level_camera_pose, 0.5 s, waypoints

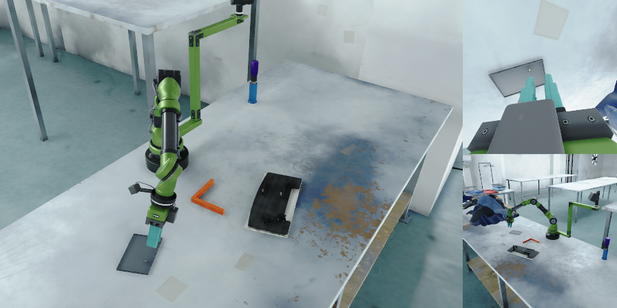R -194 893 868, -22 95 -20, -14 -23 -96, 20. Camera 1005, 2 56 83, 100 -3 0
R452723467478595480486477404020

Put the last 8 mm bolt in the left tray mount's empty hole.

R442739472499600499451498413020
